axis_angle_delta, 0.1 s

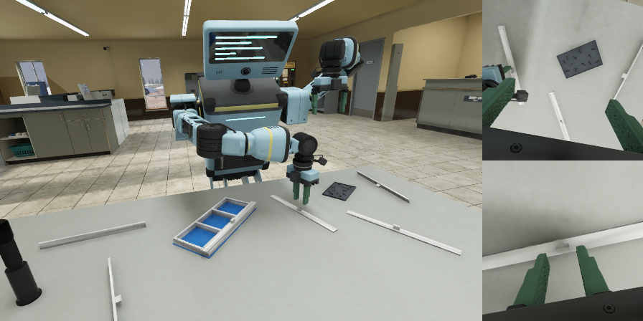R 431 127 54, -1 0 -100, 95 32 -1, 34. L 318 291 351, 0 0 -100, 0 100 0, 110. Base. Camera 1127 -261 474, -92 22 -32, 25 97 -4

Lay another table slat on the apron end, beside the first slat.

right position: 0.1 -0.1 -0.8
base: 0.0 0.0 0.0
